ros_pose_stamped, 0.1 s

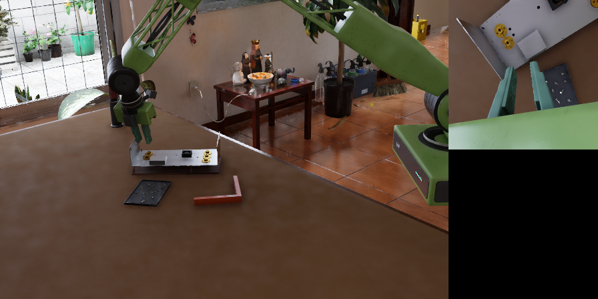R 932 -131 110, -10 -28 -95, -94 34 0, 24. Base. Camera 608 1386 725, 5 -92 -39, -100 -4 -4
pose: {position: {x: 0.9316, y: -0.1310, z: 0.1104}, orientation: {x: 0.569, y: -0.808, z: 0.086, w: 0.125}}
gripper: {position: 0.0236}
base: {forward: 0.0000, left: 0.0000, turn_left: 0.000}

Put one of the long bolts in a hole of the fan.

pose: {position: {x: 0.9246, y: -0.1084, z: 0.1098}, orientation: {x: 0.519, y: -0.826, z: 0.118, w: 0.186}}
gripper: {position: 0.0340}
